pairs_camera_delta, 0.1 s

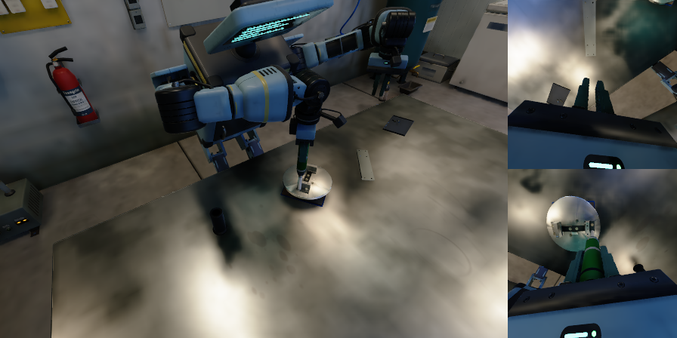R 149 -45 734, 5 73 68, -21 67 -71, 29. L 439 -274 864, 5 74 68, -90 -25 34, 13. Base. Camera 674, -5 -73 -68

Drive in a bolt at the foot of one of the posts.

R: position x=+1 y=+3 z=+2 rotation rx=+0.1 ry=+0.2 rz=+0.2 grip=-29 | L: position x=+0 y=+0 z=+0
